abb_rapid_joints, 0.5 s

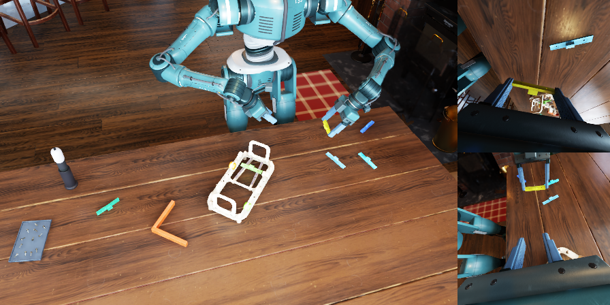R joints 50 56 -57 110 102 -66 -50, 417 -129 208, -2 69 -73, 100 2 0, 36. L joints 54 43 -66 95 92 -72 121, 444 112 130, -11 -53 -84, 98 -20 0, 81. Torso joints 433. Base. Camera 1345 -575 1074, -66 21 -72, 27 96 2
T_ROB_R: MoveAbsJ [50.1,55.8,-56.6,109.9,101.8,-65.7,-50.2], vmax, fine, tool0;
T_ROB_R: g_MoveTo 35.7;
T_ROB_L: MoveAbsJ [53.6,43.1,-65.6,95.3,91.9,-72.2,120.8], vmax, fine, tool0;
T_ROB_L: g_MoveTo 81.4;
Set_torso [432.6];
Set_base [0.0,0.0,0.0];

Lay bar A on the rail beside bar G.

T_ROB_R: MoveAbsJ [50.2,46.9,-60.3,110.5,92.8,-61.2,-40.2], vmax, fine, tool0;
T_ROB_L: MoveAbsJ [50.2,38.0,-65.8,105.0,85.5,-58.9,141.6], vmax, fine, tool0;
T_ROB_L: g_MoveTo 71.7;
Set_base [0.0,-0.1,0.0];
